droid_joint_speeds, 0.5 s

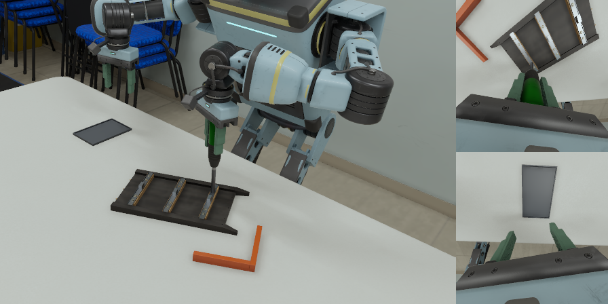R joints 82 64 -49 131 -97 105 -136, 386 -301 902, 0 0 -100, 27 -96 0, 70. L joints 116 36 -84 108 89 -95 53, 476 141 916, 0 1 -100, -33 -94 -1, 31. Torso joints 383. Base. Camera 1241 741 1461, -70 -51 -50, -62 78 8

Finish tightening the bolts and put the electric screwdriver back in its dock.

[-0.02, 0.00, -0.01, 0.00, -0.01, -0.01, 0.00, 0.37, 0.03, 0.00, -0.02, -0.01, 0.02, 0.01, -0.01, 1.00, 0.005, 0.000, 0.000, 0.000]
